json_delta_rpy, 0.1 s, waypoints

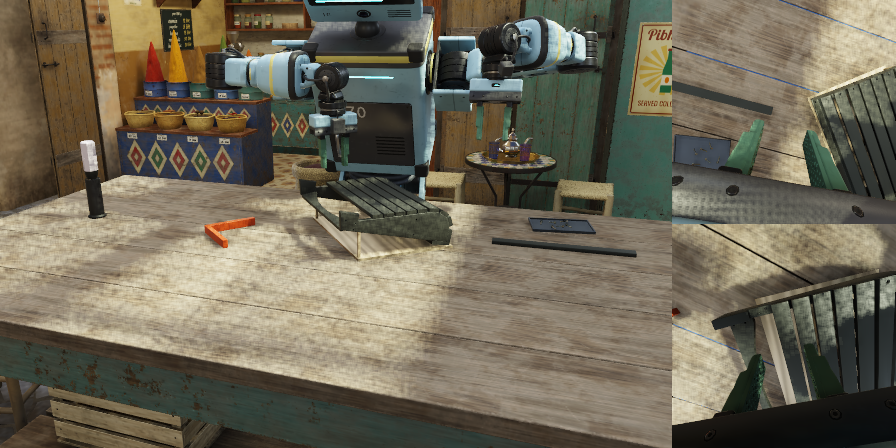R 439 -11 164, 0 2 -100, -58 82 2, 44. L 485 370 255, 26 0 -97, 0 -100 0, 44. Base. Camera 1877 398 498, -91 -26 -32, -27 96 -1

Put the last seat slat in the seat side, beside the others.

{"right": {"position": {"x": -0.1, "y": -1.2, "z": 2.0}, "rotation": {"roll": -1.1, "pitch": -0.3, "yaw": 0.4}}, "left": {"position": {"x": 0.0, "y": -0.2, "z": -0.2}, "rotation": {"roll": 0.0, "pitch": 0.1, "yaw": -0.4}}, "base": {"forward": -0.2, "left": 0.0, "turn_left": 0.0}}
